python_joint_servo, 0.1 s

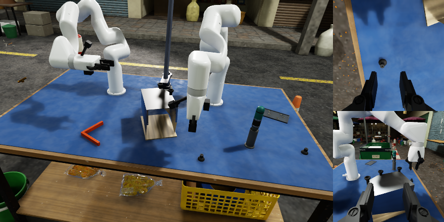R joints 58 -35 -76 143 55 79 -125, 401 -226 324, 0 100 0, 100 0 0, 46. L joints 33 18 -22 104 8 59 -83, 590 208 173, 0 0 -100, -100 0 0, 36. Camera 1356 196 705, -84 -11 -53, -15 99 4
right.servo_j([1.017, -0.617, -1.322, 2.491, 0.953, 1.380, -2.183])
right.gripper.move(0.046)
left.servo_j([0.576, 0.322, -0.392, 1.816, 0.143, 1.036, -1.447])
left.gripper.move(0.036)

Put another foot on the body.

right.servo_j([1.019, -0.617, -1.324, 2.491, 0.953, 1.381, -2.183])
left.servo_j([0.512, 0.390, -0.389, 1.842, 0.182, 0.943, -1.533])
